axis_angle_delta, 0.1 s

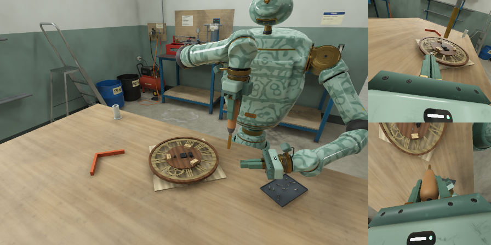R 518 7 289, -1 0 -100, -99 15 1, 35. L 526 68 100, 35 -92 -16, -94 -35 0, 2. Base. Camera 1099 160 578, -75 -45 -49, -51 86 -1

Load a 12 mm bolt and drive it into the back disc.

right position: 0.7 3.7 -0.5; rotation: 0.72 -0.69 -0.06 0.7; gripper: 2.4
left position: 0.0 0.0 0.0; gripper: 0.0
base: 0.0 0.0 0.0
